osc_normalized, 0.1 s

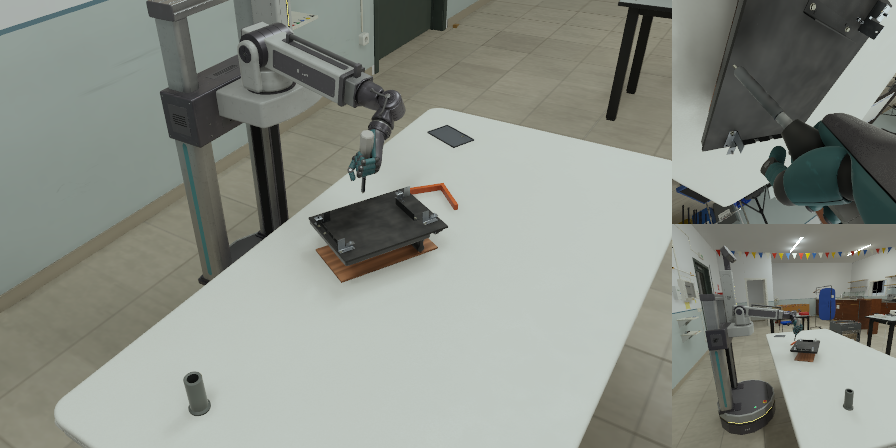R 510 -258 221, -52 -83 -21, 73 -29 -62, 0, tips 37 65 102, 19 31 73, 6 29 74, -8 26 68, -21 27 68. Base. Camera 1379 -1503 1103, -49 66 -57, 82 56 -4

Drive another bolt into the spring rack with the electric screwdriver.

[0.004, -0.150, 0.031, -0.032, -0.040, -0.024, 1.00, 0.000, 0.000, 0.000, 0.000, 0.005, 0.006, 0.000, 0.000, 0.000, 0.000, 0.000, 0.000, 0.000, 0.000, 0.000, 0.000, 0.000, 0.000]
